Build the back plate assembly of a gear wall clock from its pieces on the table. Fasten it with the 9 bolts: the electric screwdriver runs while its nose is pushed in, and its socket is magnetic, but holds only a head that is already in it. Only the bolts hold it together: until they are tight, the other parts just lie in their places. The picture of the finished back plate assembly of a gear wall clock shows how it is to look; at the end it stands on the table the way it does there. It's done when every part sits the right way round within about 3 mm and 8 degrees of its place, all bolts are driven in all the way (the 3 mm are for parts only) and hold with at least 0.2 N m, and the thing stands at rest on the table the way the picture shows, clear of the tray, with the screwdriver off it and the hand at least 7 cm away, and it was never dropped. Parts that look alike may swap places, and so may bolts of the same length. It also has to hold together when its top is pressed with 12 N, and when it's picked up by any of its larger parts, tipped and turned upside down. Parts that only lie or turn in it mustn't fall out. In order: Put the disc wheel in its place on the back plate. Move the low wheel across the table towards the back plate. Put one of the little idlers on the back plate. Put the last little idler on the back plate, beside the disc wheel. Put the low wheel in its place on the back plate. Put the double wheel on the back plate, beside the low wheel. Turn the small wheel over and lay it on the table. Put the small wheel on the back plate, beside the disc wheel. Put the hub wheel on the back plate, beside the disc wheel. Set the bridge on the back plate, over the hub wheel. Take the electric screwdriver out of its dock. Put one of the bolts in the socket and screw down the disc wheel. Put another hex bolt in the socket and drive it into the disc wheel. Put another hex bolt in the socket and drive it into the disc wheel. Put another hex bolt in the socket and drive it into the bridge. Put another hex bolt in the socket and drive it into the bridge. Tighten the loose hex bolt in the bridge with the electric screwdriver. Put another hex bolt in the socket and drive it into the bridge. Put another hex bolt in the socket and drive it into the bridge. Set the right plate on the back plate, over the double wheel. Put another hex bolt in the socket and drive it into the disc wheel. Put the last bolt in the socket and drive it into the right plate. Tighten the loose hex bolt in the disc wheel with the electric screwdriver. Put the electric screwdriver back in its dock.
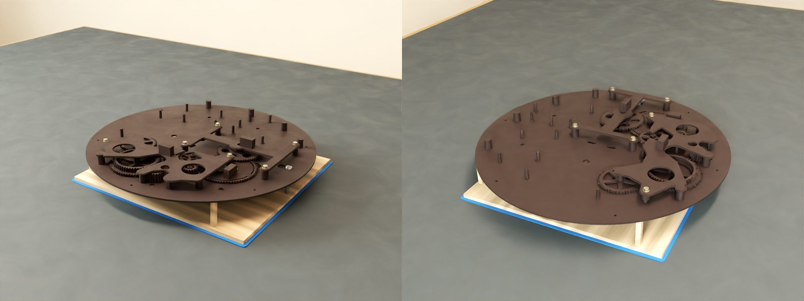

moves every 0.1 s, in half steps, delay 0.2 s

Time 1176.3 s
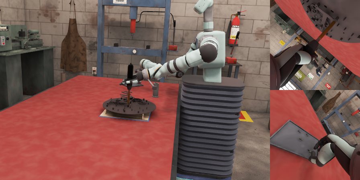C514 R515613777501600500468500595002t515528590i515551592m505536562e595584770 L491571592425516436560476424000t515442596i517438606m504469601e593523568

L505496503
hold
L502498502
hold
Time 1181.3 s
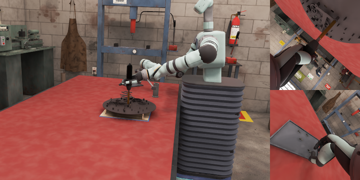C514 R515613777501600500468500595002t515528590i515551592m505536562e595584770 L491572592425516436560476424000t515441595i518438606m504469601e593523569

hold
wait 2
L503496504t504479483
hold
hold
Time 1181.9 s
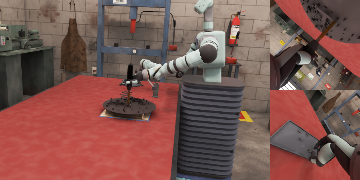C514 R515613777501600500468500595002t515528590i515551592m505536562e595584770 L491572592425516436560477424000t514441595i517438606m504469601e593523568

hold
Lt504478482
hold
hold
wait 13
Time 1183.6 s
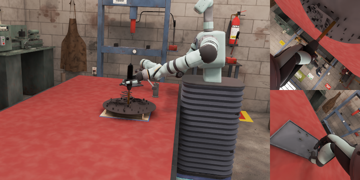C514 R515613777501600500468500595002t515528590i515551592m505536562e595584770 L491572592425516436560476424000t515442596i517438606m504469601e593523568

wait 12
L502500502
L502504502
L502504500
L502504500
L502504502
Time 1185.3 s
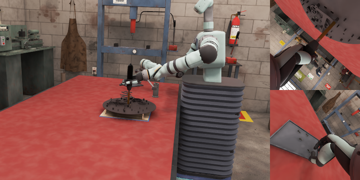C514 R515613778501600500468500595002t515528590i515551592m505536562e595584770 L491572592425516436560477424000t514442596i517438606m504469601e593524569

L502504502
hold
hold
hold
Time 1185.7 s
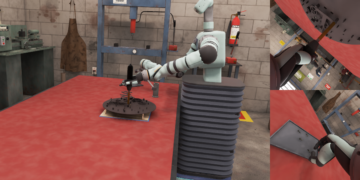C514 R515613778501600500468500595002t515528590i515551592m505536562e595584770 L491573592425517436560477424000t514442596i517438606m504469601e593525569

Le506520501
L504504499
L504504499
hold
